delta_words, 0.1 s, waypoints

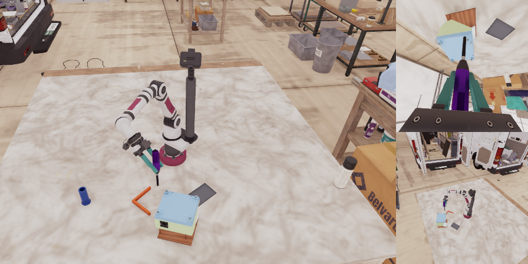R -146 928 902, 61 71 -34, 49 -1 87, 30. Camera 1292, 2 63 78, 100 -3 0

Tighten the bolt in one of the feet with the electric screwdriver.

R right 38 down 5 near 2 ccw 2 close 30
